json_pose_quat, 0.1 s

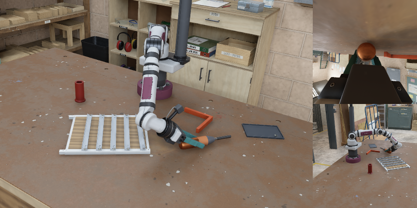R 294 369 19, -68 51 -52, -60 -80 1, 37. Camera 1260 738 690, -77 -44 -46, -52 85 6
{"arm": {"position": [0.294, 0.369, 0.019], "rotation": [0.154, -0.826, 0.279, 0.465], "gripper": 0.037}}

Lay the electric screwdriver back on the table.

{"arm": {"position": [0.294, 0.369, 0.018], "rotation": [0.158, -0.826, 0.277, 0.465], "gripper": 0.054}}
